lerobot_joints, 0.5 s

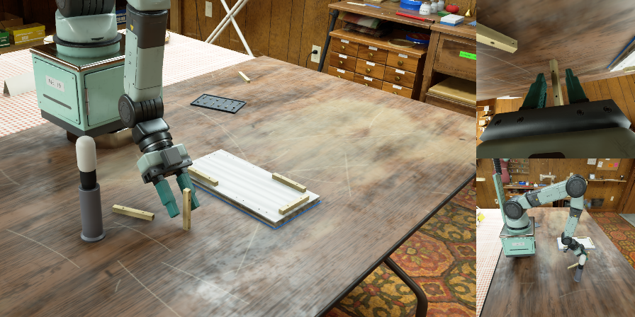R joints 16 60 -2 129 -7 -54 0, 462 -154 44, 70 -13 -71, 17 98 0, 36. Camera 1155 -823 655, -57 68 -46, 75 66 5
{"j1.pos": 15.6, "j2.pos": 60.3, "j3.pos": -1.6, "j4.pos": 128.7, "j5.pos": -6.9, "j6.pos": -53.7, "j7.pos": 0.3, "grip.pos": 39}

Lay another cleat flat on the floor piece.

{"j1.pos": 23.9, "j2.pos": 60.4, "j3.pos": -3.0, "j4.pos": 125.0, "j5.pos": -34.1, "j6.pos": -50.7, "j7.pos": -0.9, "grip.pos": 39}
